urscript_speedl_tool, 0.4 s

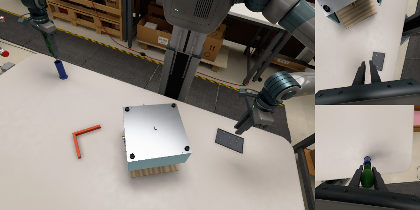R -484 621 814, 1 100 0, -83 0 56, 35. L 417 583 377, 0 100 1, 10 -1 99, 16. Base. Camera 805, 10 77 63, 99 -13 0

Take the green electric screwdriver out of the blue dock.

speedl(in_tool([-0.002, -0.009, -0.205, 0.00, 0.00, 0.00]), a=5) # right
rq_move(206) # right
speedl(in_tool([-0.079, 0.087, 0.195, -0.01, 0.06, 0.95]), a=5) # left
rq_move(237) # left
set_base([0.000, 0.000, 0.000])
